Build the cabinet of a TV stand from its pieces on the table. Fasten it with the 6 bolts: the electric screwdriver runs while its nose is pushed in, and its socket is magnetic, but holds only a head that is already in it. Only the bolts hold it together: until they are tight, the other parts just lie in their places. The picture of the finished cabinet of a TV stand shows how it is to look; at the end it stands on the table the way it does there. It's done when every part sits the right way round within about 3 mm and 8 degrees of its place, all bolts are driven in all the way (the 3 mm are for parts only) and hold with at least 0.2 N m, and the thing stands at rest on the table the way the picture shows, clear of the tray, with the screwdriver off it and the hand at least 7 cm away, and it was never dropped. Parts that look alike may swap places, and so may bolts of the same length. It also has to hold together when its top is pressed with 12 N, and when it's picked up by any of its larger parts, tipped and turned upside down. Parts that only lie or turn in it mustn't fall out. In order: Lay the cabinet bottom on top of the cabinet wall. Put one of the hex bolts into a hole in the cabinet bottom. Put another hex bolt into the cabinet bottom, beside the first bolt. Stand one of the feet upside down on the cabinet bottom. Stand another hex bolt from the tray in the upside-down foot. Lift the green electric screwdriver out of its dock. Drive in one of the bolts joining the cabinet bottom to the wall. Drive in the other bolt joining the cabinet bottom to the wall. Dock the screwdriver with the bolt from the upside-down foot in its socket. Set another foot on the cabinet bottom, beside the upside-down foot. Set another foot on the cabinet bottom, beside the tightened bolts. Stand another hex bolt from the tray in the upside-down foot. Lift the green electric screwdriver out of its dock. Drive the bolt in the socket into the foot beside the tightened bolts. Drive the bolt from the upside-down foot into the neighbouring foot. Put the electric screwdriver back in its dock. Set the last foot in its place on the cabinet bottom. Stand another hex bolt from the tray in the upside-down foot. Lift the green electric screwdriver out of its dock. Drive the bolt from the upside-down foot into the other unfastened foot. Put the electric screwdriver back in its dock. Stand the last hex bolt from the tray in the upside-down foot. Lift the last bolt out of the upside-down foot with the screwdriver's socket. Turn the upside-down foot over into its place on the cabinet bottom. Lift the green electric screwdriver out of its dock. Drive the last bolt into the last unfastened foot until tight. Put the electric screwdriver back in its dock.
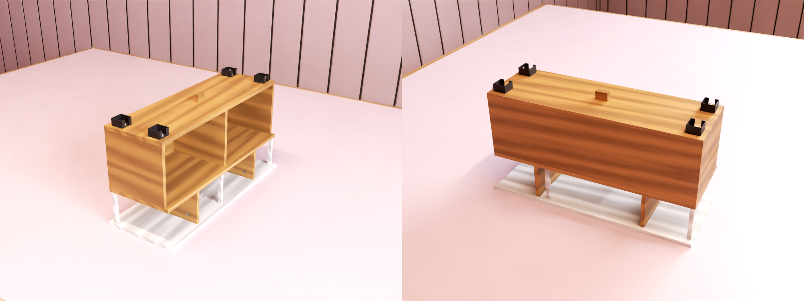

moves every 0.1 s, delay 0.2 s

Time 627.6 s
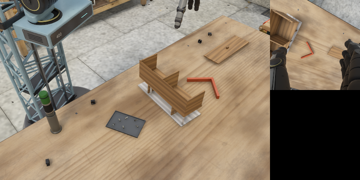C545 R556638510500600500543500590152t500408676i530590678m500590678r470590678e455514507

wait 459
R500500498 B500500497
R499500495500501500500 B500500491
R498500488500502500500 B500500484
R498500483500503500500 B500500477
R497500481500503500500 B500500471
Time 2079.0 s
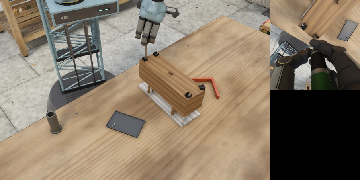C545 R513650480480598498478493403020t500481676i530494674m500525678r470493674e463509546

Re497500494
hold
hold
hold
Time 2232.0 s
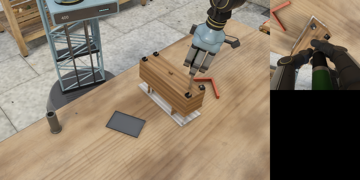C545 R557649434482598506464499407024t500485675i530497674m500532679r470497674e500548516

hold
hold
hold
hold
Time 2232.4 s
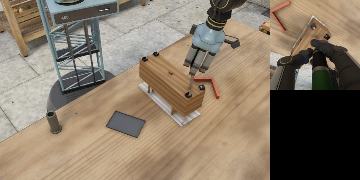C545 R557649434482598506464499407024t500485675i530496674m500532679r470497674e500548516

hold
hold
hold
hold
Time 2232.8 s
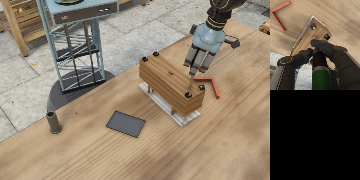C545 R557649434482598506464499407024t500485675i530496674m500532679r470497674e500548516

Rr500500501
Rt500514494
Rm500476493
hold
Rr500500499
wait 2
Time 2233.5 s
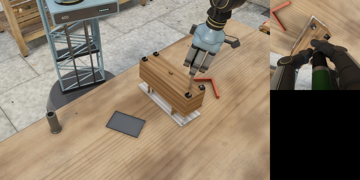C545 R557649434482598506464499407024t500485675i530496674m500532679r470497675e500548516

hold
hold
hold
hold
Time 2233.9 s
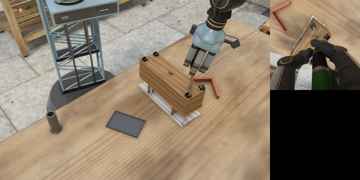C545 R557649434482598506464499407024t500485675i530496674m500532679r470497674e500548516

hold
hold
hold
hold
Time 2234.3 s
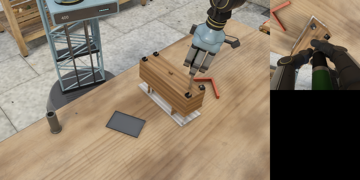C545 R557649434482598506464499407024t500485675i530496674m500532679r470497674e500548516

hold
hold
hold
hold
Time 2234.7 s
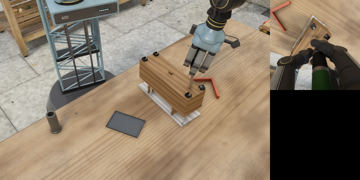C545 R557649434482598506464499407024t500485675i530496674m500532679r470497674e500548516

hold
Rr500501501
hold
hold
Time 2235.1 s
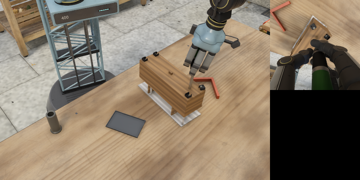C545 R557649434482598506464499407024t500485675i530496674m500532679r470497674e500548516

hold
Rr500499500
Rt500513495
hold
